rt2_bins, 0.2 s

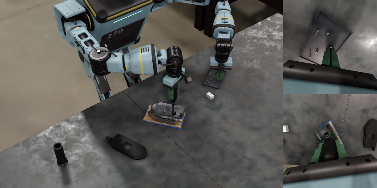R 591 -52 950, 1 0 -100, 34 -94 1, 35. L 501 334 778, 0 -1 -100, 66 75 0, 2. Base. Camera 1573 -868 2164, -61 40 -69, 58 81 -4

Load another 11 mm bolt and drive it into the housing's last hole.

0 128 128 128 128 128 128 255 128 128 131 128 128 128 255 128 128 128
